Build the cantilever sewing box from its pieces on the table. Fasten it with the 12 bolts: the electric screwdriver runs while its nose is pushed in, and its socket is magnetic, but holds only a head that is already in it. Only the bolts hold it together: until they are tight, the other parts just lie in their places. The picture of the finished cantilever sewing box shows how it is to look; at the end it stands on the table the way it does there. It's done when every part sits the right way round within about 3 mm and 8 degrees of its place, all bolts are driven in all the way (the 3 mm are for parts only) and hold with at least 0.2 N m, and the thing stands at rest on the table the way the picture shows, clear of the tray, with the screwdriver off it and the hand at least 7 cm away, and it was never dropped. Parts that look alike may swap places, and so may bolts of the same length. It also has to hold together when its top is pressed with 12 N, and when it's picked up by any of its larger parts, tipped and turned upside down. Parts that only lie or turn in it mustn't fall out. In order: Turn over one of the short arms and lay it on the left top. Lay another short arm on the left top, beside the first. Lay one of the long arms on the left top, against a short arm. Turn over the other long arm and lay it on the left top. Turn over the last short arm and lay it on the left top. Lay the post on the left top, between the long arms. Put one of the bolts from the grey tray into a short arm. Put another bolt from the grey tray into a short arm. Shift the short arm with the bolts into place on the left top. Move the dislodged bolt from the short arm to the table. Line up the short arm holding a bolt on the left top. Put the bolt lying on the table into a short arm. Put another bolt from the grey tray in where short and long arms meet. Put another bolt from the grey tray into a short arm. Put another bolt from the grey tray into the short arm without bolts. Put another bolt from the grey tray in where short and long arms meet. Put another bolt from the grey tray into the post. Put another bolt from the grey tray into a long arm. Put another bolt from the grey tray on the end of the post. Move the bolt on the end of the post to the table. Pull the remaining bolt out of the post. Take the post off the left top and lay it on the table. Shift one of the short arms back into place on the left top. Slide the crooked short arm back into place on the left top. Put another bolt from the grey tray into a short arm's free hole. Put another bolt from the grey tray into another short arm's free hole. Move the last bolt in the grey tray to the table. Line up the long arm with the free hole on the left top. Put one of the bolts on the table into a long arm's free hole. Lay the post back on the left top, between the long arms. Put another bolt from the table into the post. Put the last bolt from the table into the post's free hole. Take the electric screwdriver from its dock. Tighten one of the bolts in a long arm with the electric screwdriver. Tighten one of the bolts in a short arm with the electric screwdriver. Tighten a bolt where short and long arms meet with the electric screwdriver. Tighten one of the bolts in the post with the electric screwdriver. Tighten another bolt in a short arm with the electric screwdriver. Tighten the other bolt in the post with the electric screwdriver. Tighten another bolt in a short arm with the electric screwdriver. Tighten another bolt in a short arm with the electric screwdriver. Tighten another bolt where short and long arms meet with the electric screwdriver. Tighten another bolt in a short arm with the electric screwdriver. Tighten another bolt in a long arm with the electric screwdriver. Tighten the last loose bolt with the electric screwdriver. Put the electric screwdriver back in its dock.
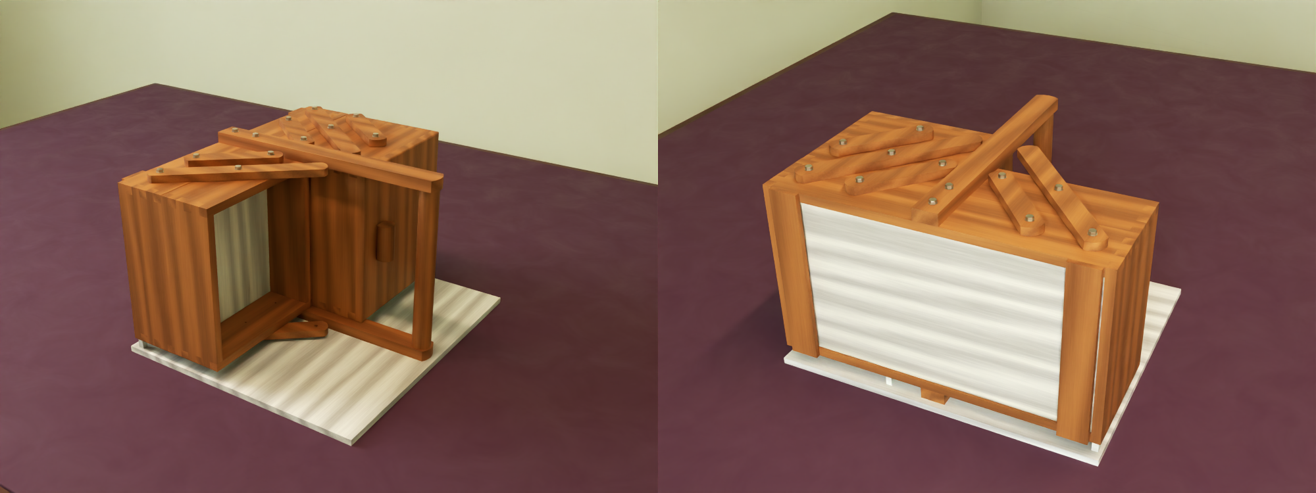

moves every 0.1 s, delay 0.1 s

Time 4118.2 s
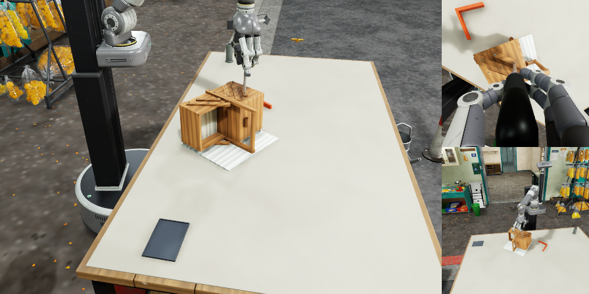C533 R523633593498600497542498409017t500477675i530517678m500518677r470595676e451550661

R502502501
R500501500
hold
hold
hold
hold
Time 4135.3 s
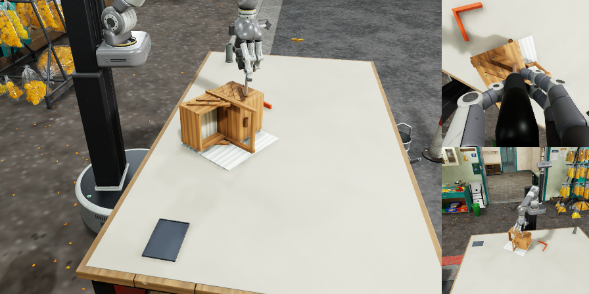C533 R524637593499600497542498409017t500478675i530517678m500517677r470595676e452551660

R500506500
hold
hold
R501506500
hold
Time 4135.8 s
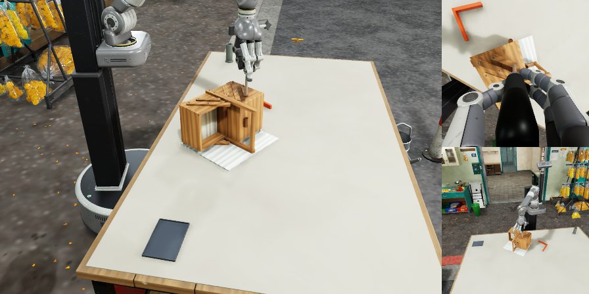C533 R524638593499600497543498410017t500478675i530517678m500517677r470595676e452551660

hold
hold
hold
hold
hold
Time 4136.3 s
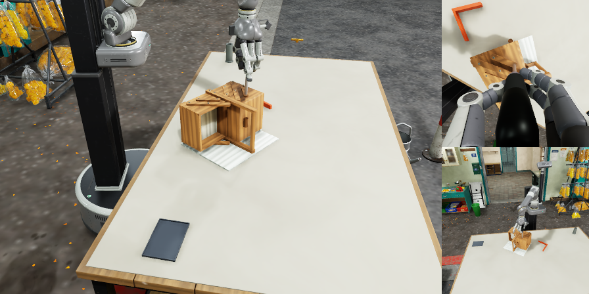C533 R524638593499600497542498409017t500478675i530517678m500517677r470595676e452552660

hold
hold
hold
hold
hold
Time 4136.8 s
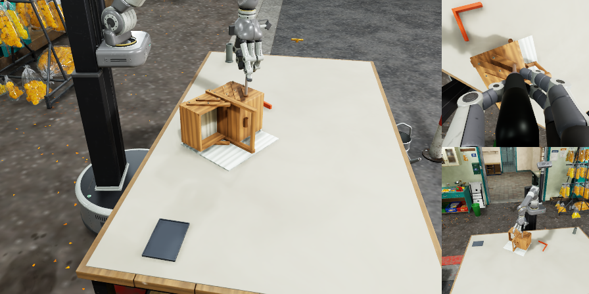C533 R524638593499600497542498409017t500478675i530517678m500517677r470595676e452552660

hold
hold
hold
hold
hold
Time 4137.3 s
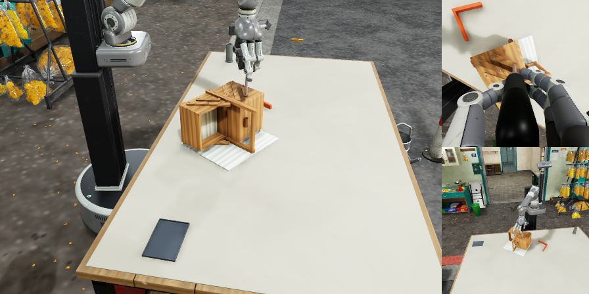C533 R524638593499600497542498409017t500478675i530517678m500517677r470595676e452552660

hold
hold
hold
hold
hold
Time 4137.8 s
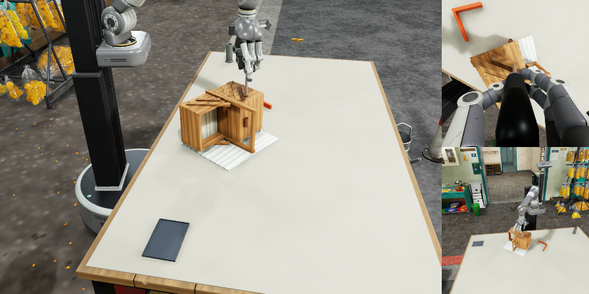C533 R524638593499600497542498409017t500478675i530517678m500517677r470595676e452552660

hold
hold
hold
hold
hold
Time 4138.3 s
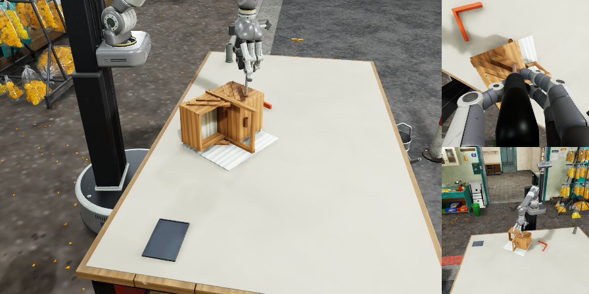C533 R524638593499600497542498409017t500478675i530517678m500517677r470595676e452552660

hold
hold
Ri500482492
hold
hold
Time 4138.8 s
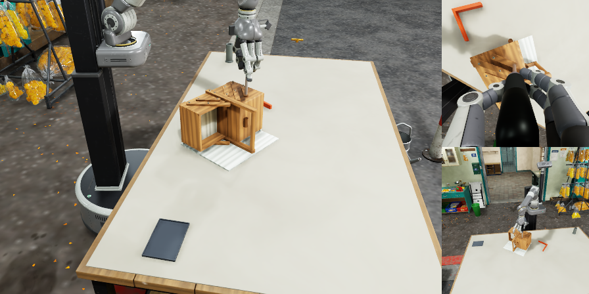C533 R524638593499600497542498409017t500478675i530517678m500517677r470595676e452552660

hold
hold
hold
hold
hold
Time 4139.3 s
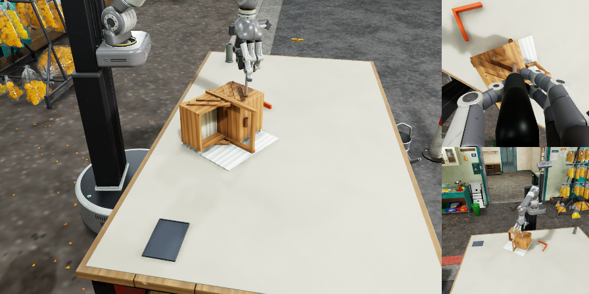C533 R524638593499600497542498409017t500478675i530517678m500517677r470595676e452552660

hold
hold
hold
hold
hold
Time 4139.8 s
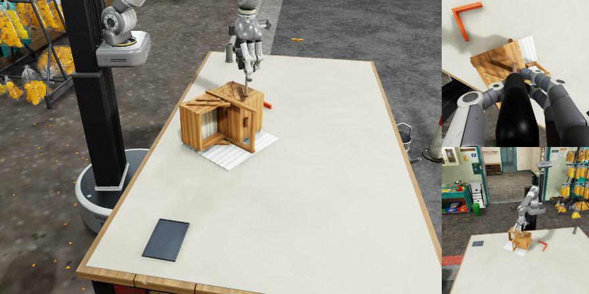C533 R524638593499600497542498409017t500478675i530517678m500517677r470595676e452552660

hold
hold
hold
hold
R500505500
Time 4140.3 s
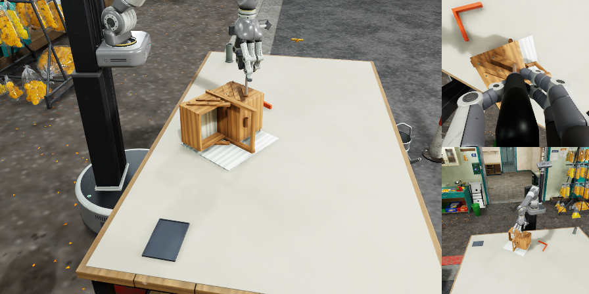C533 R524638593499600497542498409017t500478675i530517678m500517677r470595676e452552660

R500504501
R500501500
R500496500
R500491500
R500486501
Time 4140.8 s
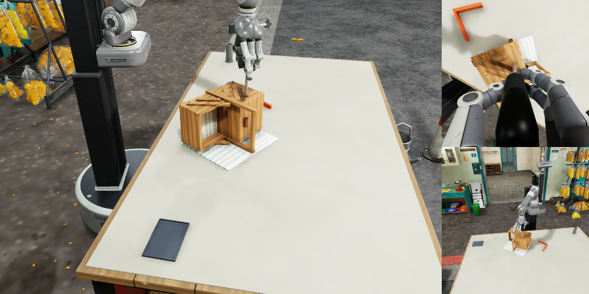C533 R524636593498600497542498409017t500478675i530517678m500518677r470595676e452551660

R496483506
R492488513
R489494520
R487497526
R484498529
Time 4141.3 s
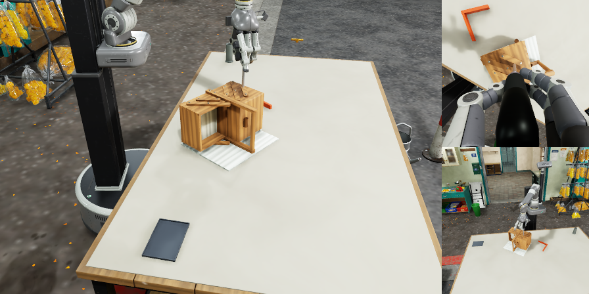C533 R520631600499600497542498409017t500478675i530517678m500517677r470595676e448546665

R484498529
R485499528
R486500527
R489501522
R492501515
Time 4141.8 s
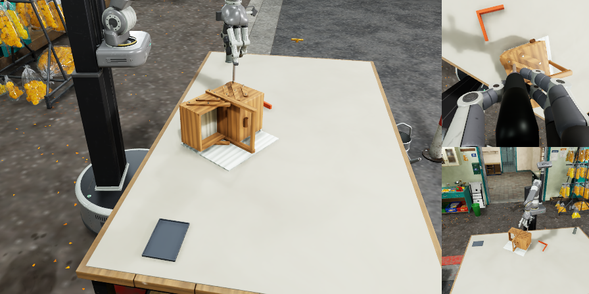C533 R512631615499600497542498409017t500478675i530517678m500517677r470595676e437537674

R496501507
R498500503
R499499501501501500500
R500499500
hold
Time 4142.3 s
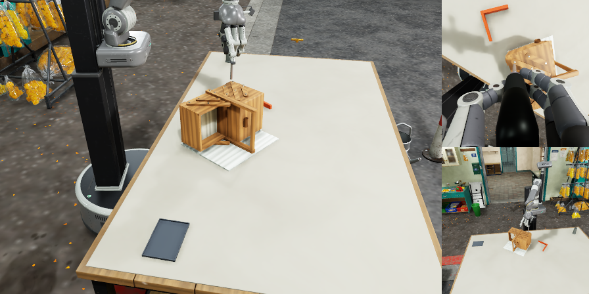C533 R510632618499600498542498409017t500478675i530517678m500517677r470595676e434535676

hold
hold
hold
hold
hold
hold
hold
hold
hold
hold
hold
hold
hold
hold
Rt500521491
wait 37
Ri500481492
hold
hold
hold
hold
hold
hold
hold
hold
hold
hold
hold
hold
hold
hold
hold
hold
hold
hold
R500499501
R503501502
R506503502
R505503501
